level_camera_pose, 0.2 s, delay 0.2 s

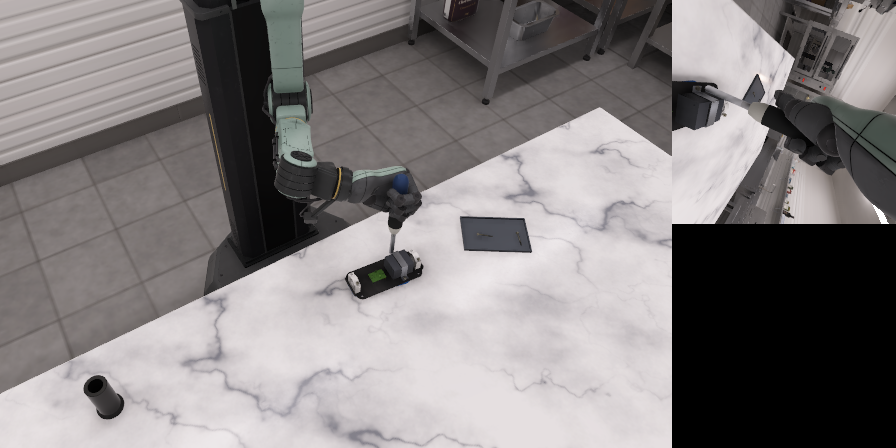R 169 832 701, 74 33 -59, 62 4 79, 0, tips 80 114 95, 28 38 84, 6 37 70, -16 38 60. Camera 996, 0 76 65, 100 0 0
R542708425574533441562504579000t500500500i500500500m500500500r500500500

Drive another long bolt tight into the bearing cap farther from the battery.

R543707425574533441561504579000t499500501i500500496m500503500r500503498
